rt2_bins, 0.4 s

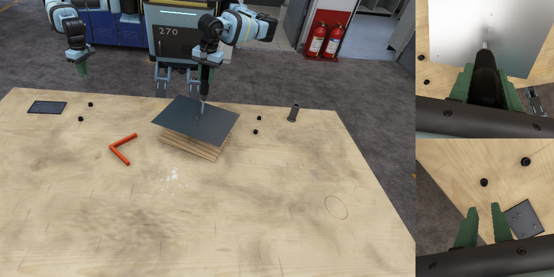R 401 -405 177, 0 0 -100, 95 -31 0, 20. L 555 136 282, -1 0 -100, -43 -90 0, 33. Base. Camera 1556 76 837, -75 7 -65, 2 100 10

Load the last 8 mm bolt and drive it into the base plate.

0 128 128 128 128 128 128 208 128 128 128 128 128 128 255 128 128 128
